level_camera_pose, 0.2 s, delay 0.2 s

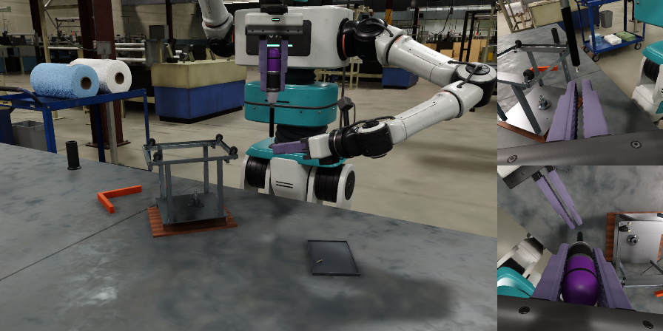R 58 108 1038, 0 100 -1, -99 0 -14, 32. L 78 259 1018, -70 24 67, 70 2 72, 8. Base. Camera 459, 0 29 96, 100 0 0
R515527509500600499401500486032 L519565505430524567570502572008 B500500500

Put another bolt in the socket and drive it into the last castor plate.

R508524513500600499401500486023 L523571494429543557571536561009
